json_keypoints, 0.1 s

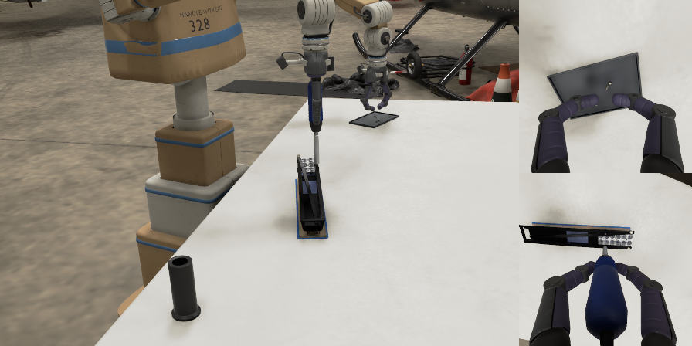R 512 -214 185, 0 -3 -100, -45 89 -3, 25, tips 0 -21 145, 0 20 146. L 453 388 31, 0 0 -100, 44 90 0, 17, tips 0 17 130, 0 -16 131. Base. Camera 1042 -1380 558, -47 80 -37, 87 49 -6
{"right": {"points": [512.4, -210.3, 305.4, 522.2, -234.3, 186.1, 501.7, -194.3, 184.9], "thumb": [0.0, -21.2, 145.3], "index": [0.0, 20.4, 145.5]}, "left": {"points": [453.1, 388.5, 150.5, 460.7, 404.5, 30.4, 444.6, 371.6, 30.6], "thumb": [0.0, 16.9, 130.2], "index": [0.0, -16.4, 131.0]}, "base": [0.0, 0.0, 0.000]}

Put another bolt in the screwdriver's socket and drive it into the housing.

{"right": {"points": [512.3, -210.7, 299.9, 518.2, -228.1, 180.3, 504.5, -201.2, 179.6], "thumb": [0.0, 6.0, 132.8], "index": [0.0, -19.7, 122.9]}, "left": {"points": [453.3, 388.3, 150.6, 460.9, 404.3, 30.5, 444.8, 371.5, 30.7], "thumb": [0.0, 16.9, 130.1], "index": [0.0, -16.4, 130.9]}}
